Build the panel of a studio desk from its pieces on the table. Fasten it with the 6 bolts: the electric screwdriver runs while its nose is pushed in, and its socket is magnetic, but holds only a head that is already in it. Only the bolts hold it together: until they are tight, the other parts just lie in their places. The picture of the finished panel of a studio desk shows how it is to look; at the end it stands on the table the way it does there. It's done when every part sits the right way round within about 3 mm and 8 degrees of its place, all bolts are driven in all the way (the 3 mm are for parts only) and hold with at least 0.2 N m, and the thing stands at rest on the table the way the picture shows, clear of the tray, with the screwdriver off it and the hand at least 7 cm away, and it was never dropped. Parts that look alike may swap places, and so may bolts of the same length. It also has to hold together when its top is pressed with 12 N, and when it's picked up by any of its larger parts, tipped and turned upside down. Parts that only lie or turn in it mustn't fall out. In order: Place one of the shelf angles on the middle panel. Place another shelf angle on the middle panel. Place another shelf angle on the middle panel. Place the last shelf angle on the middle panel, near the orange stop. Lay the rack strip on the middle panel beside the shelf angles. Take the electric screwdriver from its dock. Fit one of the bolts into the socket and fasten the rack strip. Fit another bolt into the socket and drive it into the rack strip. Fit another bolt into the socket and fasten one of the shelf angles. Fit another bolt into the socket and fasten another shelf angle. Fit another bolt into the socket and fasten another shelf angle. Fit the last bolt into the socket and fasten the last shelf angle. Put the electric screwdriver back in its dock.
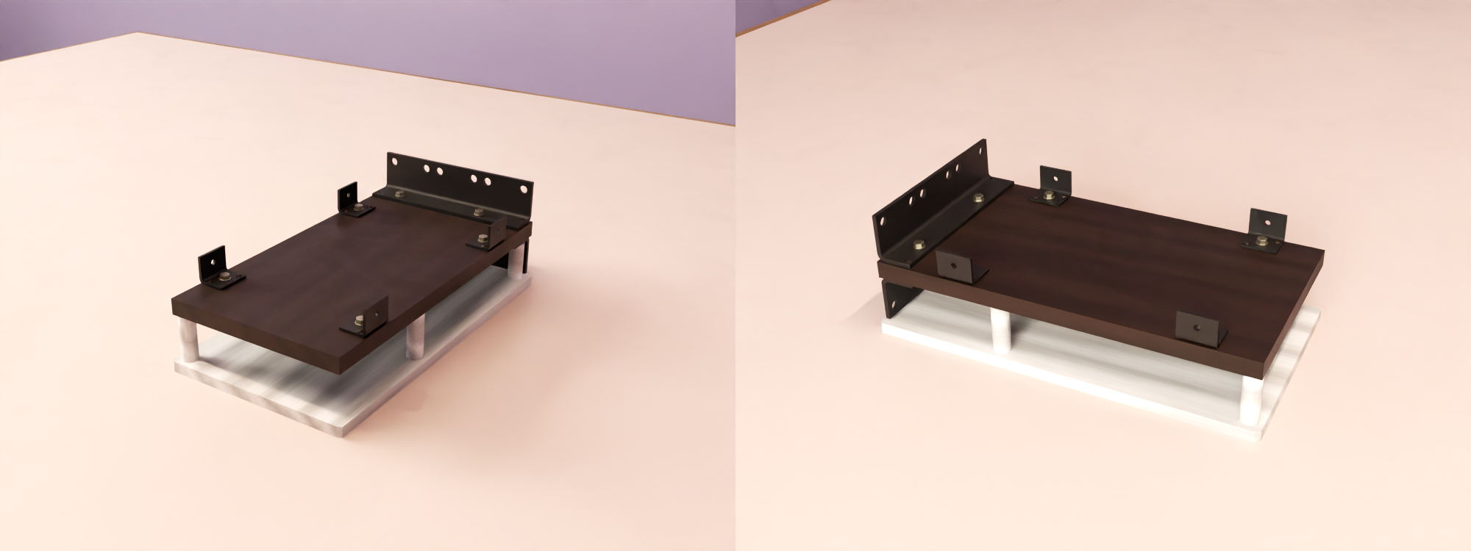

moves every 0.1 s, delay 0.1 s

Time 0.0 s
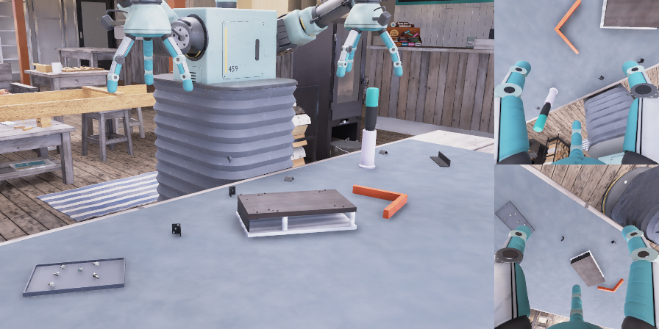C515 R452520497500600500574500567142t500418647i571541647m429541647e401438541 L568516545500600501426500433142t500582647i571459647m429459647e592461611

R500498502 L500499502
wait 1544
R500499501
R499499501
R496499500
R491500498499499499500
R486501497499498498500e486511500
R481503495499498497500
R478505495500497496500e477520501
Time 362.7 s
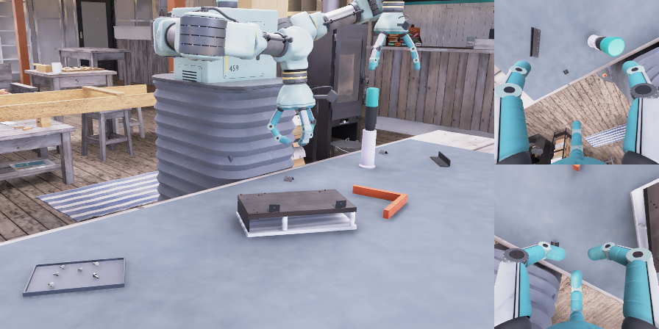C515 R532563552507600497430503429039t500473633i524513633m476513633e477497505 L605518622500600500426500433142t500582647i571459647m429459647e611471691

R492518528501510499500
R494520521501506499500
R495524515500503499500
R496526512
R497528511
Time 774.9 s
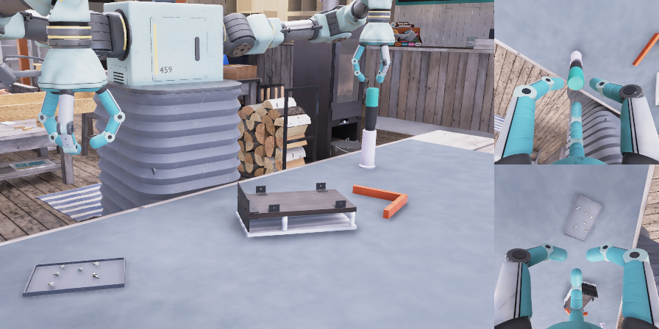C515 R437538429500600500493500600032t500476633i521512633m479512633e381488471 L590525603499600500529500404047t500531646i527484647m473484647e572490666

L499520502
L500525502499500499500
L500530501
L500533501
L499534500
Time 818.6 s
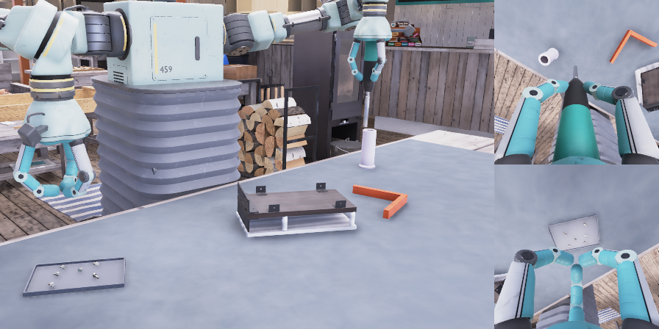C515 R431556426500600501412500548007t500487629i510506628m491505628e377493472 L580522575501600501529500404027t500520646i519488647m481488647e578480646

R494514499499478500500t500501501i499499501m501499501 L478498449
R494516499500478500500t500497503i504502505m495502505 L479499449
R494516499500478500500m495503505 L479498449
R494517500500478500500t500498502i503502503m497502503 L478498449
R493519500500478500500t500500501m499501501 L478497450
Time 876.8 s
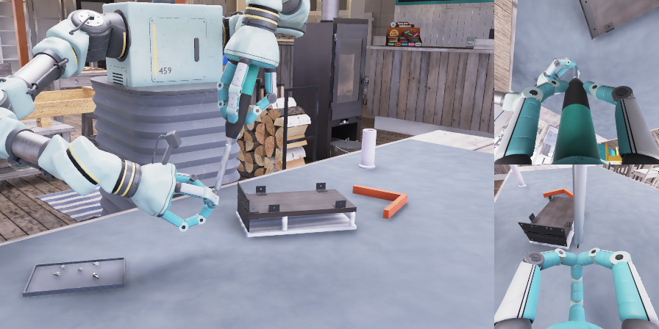C515 R485571459584541535514546412000t500493633i507504633m493504633e379534479 L496530463477597491594525525027t500520646i519488647m481488647e521485538

hold
hold
hold
hold
hold
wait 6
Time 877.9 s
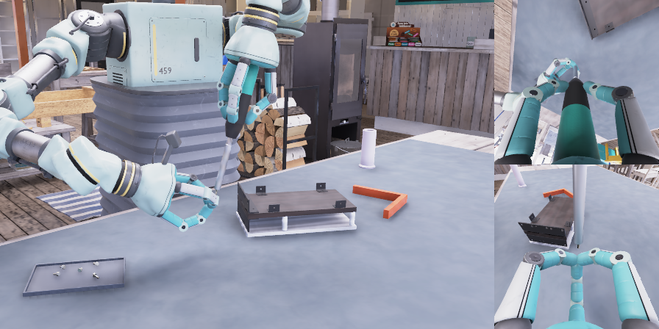C515 R485571459584541535514546412000t500493633i507504633m493504633e379534479 L496530463477597491594525525027t500520646i519488647m481488647e521485538

hold
hold
hold
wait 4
L501497506501500498500
L502496511502500494500
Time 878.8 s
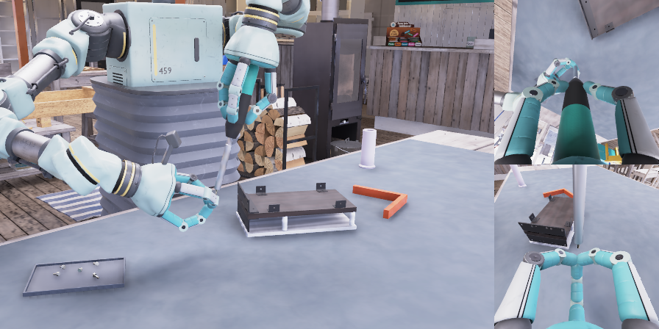C515 R485571459584541535514546412000t500493633i507504633m493504633e379534479 L496530463477597491594525525027t500520646i519488647m481488647e521485538

L505496519505500489500
L509497529507500483500
R500498505498499500500 L514501534508500481500
R500497510495498499500 L517509534506500486500
R500497520489496498500 L517517527503500493500
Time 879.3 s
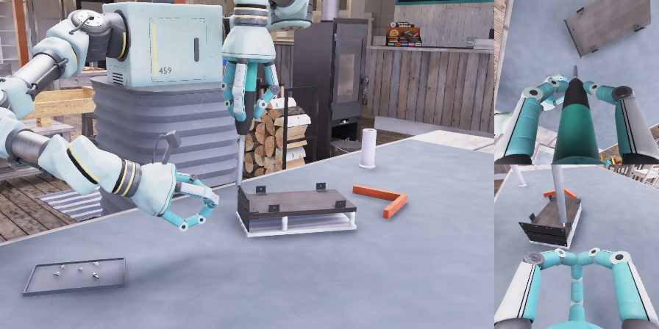C515 R485570460584541535515545412000t500493633i507504633m493505633e379534479 L500530473498600499596502526027t500520646i519488647m481488647e524481539

R500496532481494497500e484494504 L513521519
R501496544474492496500 L507520512
R501495552469490496500 L502516507
R504495555467488496500 L499512503
R510493553467487496500 Le496510497
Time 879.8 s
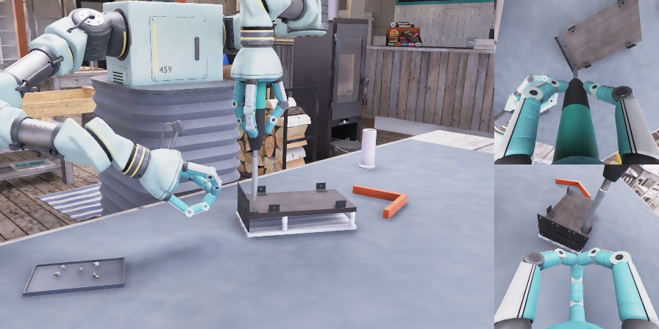C515 R485570476583548529527512404000t500493633i507504633m493505633e371531481 L505539479501600501596499526027t500520646i519488647m481488647e533485543

R518494549467486496500t500501499m501499499
R528494546467486497500t500499499i500500499m500500499 L501498502
R535494542467485498500t500495500i503502500m497501500
R541494538467486498500t500494500i504502500m496502500
R541498532470487499500t500494500i504502500m496502500
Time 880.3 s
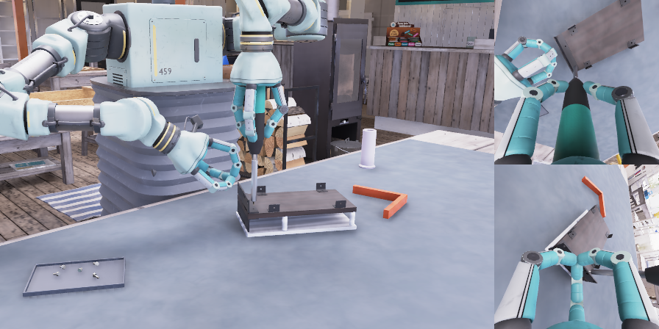C515 R496568496580557520546463419003t500490633i508505633m492505632e377529478 L505540479501600501596499526027t500520646i519488647m481488647e533488543

R538504526477490499500
R532510518485493500500
R527517513492497500500
R523519509
R519518506499500500500
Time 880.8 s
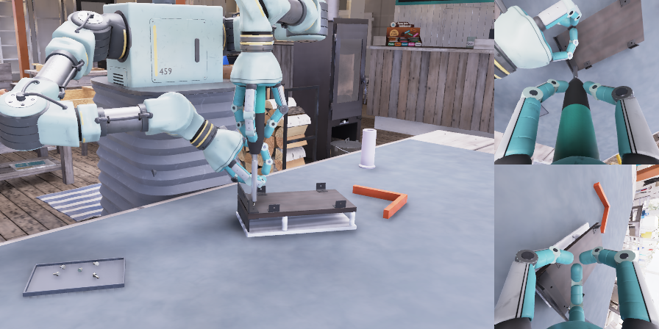C515 R511572505578561513554443439011t500486633i512507633m488507633e397534476 L505540479501600501597499526027t500520646i519488647m481488647e533488542

R513514504
R507510502
R502507502
R500506502
R499505502
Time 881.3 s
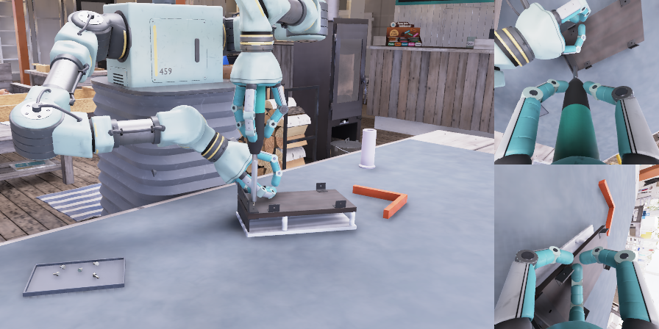C515 R516578506579561513554442439011t500486633i512507633m489507632e403539478 L505540479501600501596499526027t500520646i519488647m481488647e533488542

hold
Rm497498501
hold
hold
Rm495497502
Rm495496502
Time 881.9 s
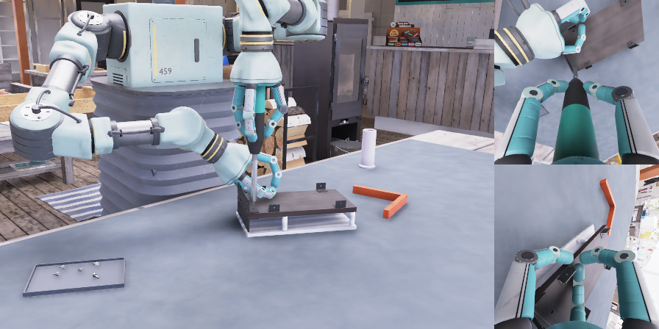C515 R515579506579560512554442439011t500486633i512507633m491509632e402540478 L504540479501600501596499526027t500520646i519488647m481488647e533488542

hold
Rm494496502
Rm494495502
Rm493495502
Rm493495502
R500503502m493495502
Rm493495502
hold
Rm493495502
hold
Rm492494502
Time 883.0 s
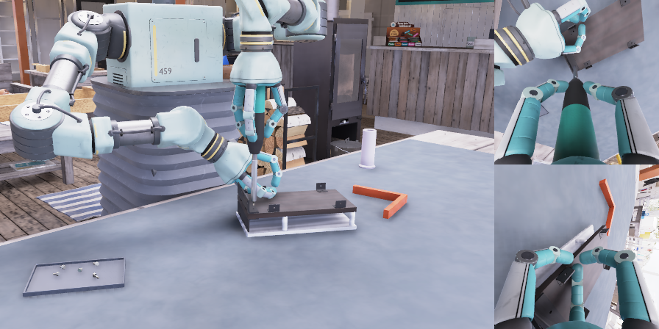C515 R516579506579560512554441440011t500486633i512507633m489508632e403540478 L504540479501600501596499526027t500520646i519488647m481488647e533488542

hold
hold
hold
hold
hold
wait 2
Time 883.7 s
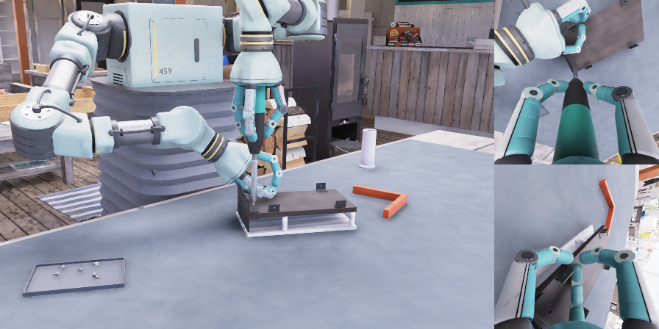C515 R516578506579560512554441440011t500486633i512507633m489507632e403540478 L504540479501600501596499526027t500520646i519488647m481488647e533488542

Rm492494503
hold
hold
Rm491495502
hold
hold
Li466517476
hold
hold
Li465517476
Rm491494503
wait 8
